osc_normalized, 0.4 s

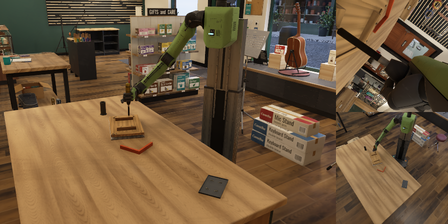R 464 -495 180, 84 -54 -3, 54 84 -3, 0, tips 35 65 102, 20 39 66, 5 38 66, -10 36 60. Base. Camera 1860 683 750, -81 -47 -34, -51 86 1

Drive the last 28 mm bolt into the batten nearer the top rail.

[0.005, -0.005, -0.025, 0.001, -0.004, -0.014, 1.00, 0.000, 0.000, 0.000, 0.000, 0.000, 0.000, 0.000, 0.000, 0.000, 0.000, 0.000, 0.000, 0.000, 0.000, 0.000]
